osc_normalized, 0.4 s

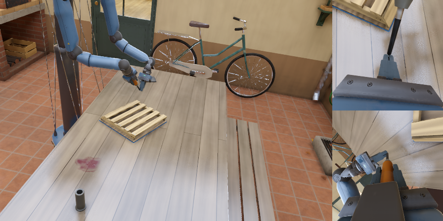R 434 45 183, 0 64 -76, -22 -75 -63, 30. L 435 158 67, 0 -57 -82, -100 0 0, 2. Base. Camera 1273 -1474 1065, -30 79 -54, 90 42 12

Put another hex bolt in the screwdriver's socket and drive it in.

[0.000, 0.000, 0.000, 0.000, 0.000, 0.000, 0.98, 0.000, 0.000, 0.000, 0.000, 0.000, 0.000, 0.84, 0.000, 0.000, 0.000]
